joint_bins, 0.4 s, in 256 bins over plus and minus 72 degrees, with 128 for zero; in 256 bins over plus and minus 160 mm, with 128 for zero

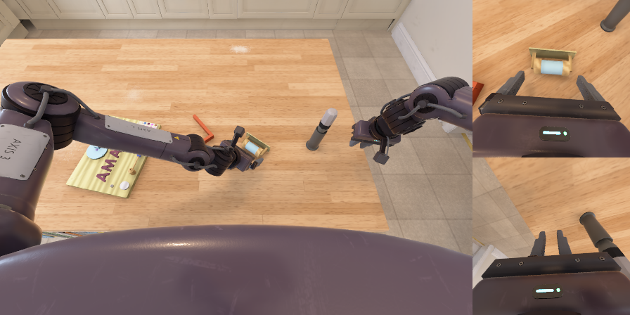R joints 80 74 -102 99 -57 -15 -55, 483 -400 111, 25 -5 -97, 21 98 0, 23. L joints 74 22 -126 95 -3 -35 -79, 493 -40 39, 54 -43 -72, -63 -78 0, 108. Torso joints 773. Base. Head 0 62. Camera 120 -2 704, 47 0 -88, 0 -100 0

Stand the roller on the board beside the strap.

128 128 128 128 128 128 128 53 125 121 132 115 125 132 130 250 128 128 128 128 128 128
